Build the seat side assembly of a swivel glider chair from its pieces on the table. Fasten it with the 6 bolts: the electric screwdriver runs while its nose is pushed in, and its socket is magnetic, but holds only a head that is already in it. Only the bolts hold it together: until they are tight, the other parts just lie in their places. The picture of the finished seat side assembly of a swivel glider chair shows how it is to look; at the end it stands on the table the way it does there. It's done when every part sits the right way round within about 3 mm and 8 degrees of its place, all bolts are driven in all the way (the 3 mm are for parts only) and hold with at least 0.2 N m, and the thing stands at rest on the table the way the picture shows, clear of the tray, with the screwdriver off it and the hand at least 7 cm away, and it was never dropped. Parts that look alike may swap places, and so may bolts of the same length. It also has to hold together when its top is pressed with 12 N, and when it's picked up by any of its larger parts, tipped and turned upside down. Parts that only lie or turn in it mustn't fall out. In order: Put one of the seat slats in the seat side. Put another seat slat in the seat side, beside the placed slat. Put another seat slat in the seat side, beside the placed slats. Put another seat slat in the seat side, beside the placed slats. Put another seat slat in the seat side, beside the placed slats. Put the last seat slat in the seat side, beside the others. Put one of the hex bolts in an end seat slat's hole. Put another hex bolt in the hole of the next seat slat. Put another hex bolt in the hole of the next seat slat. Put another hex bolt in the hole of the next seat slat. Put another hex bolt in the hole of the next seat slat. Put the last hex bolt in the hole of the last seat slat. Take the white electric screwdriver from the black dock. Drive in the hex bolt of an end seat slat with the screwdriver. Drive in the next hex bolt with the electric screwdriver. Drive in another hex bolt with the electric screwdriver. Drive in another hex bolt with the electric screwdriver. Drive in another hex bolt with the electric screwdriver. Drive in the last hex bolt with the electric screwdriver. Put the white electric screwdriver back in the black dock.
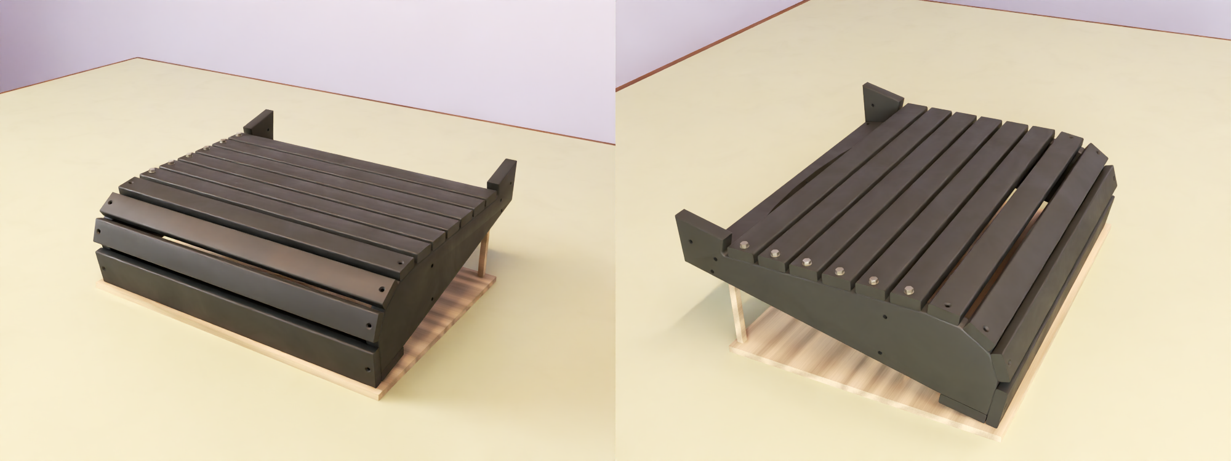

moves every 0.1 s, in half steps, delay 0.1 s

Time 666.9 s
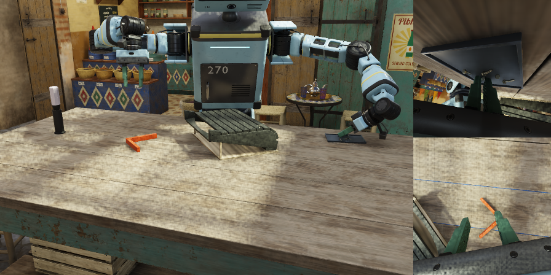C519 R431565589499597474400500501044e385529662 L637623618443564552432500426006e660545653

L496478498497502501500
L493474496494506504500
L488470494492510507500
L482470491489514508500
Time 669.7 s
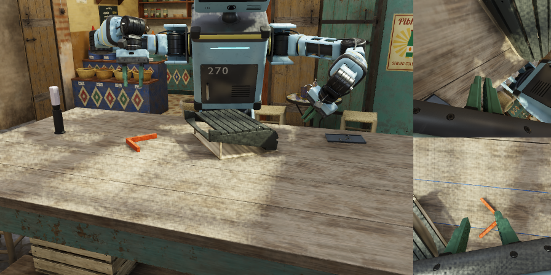C519 R431565589499597474400500501044e385530662 L592599596463576553447436555006e647539634

L468492484486528513500
L466490483486530513500
L466488483486530513500e472494476
L465488484488530514500
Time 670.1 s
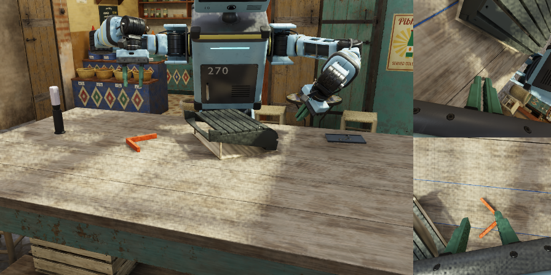C519 R431565589499597474400500501044e385530662 L586597592466578553465438570006e641540629

L467490485488528514500
L466492483488530514500
L464490482488530514500
L465490484488530514500
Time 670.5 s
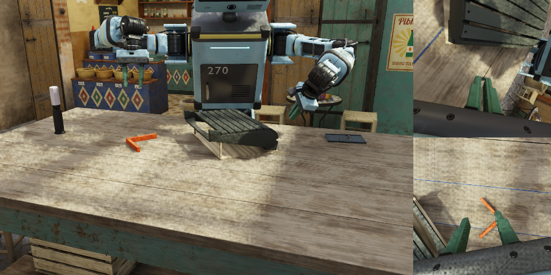C519 R431565589499597474400499501044e385530662 L577595588470579553493443582006e635539624

L466490483488530514500
L466490483488530514500e464494479
L464492482488532514500
L464494482488532514500
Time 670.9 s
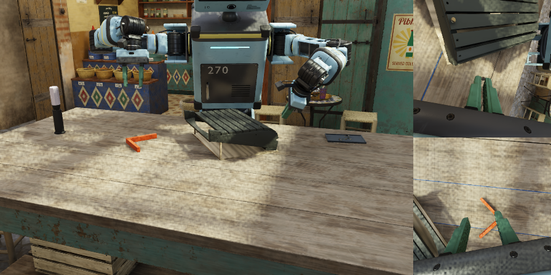C519 R431564589499596474400500501044e385529662 L570592584474581552519451585006e627539620

L465498484491530513500
L464496482491530513500
L465498484491530513500
L465500484490530515500
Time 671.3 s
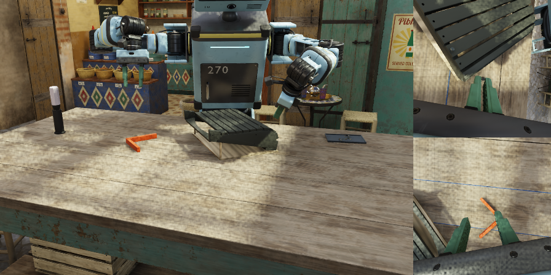C519 R431565589499597474400499501044e385529662 L563592581477582552540459582006e618540616

L465502484492532516500
L468502484493532514500
L466502483491532513500e450496488
L466502483491530513500
